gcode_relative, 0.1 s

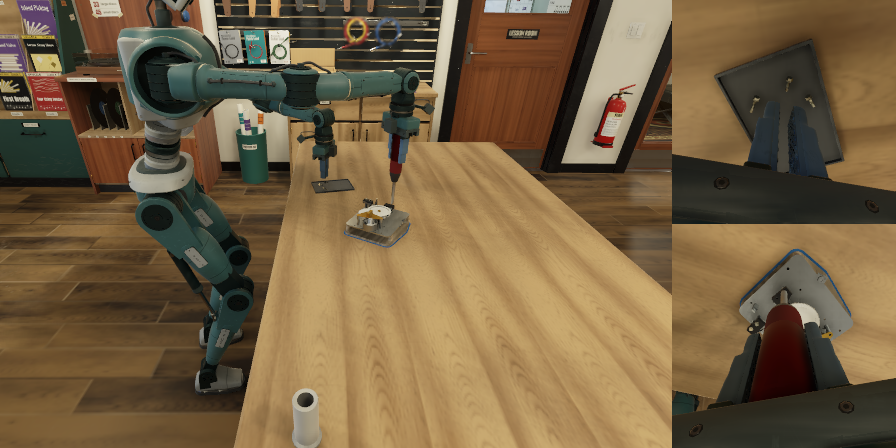R 630 -248 219, 0 1 -100, 30 -95 -1, 36. L 480 62 51, 1 0 -100, 55 84 0, 10. Base. Camera 204 -1240 605, 21 84 -50, 97 -23 1

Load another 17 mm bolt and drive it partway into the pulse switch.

T1 G91 G1 X0.0 Y0.0 Z0.0 A0.0 B0.0 C0.0 S0.3
T2 G91 G1 X0.0 Y0.0 Z0.0 A0.0 B0.0 C0.0 S9.9
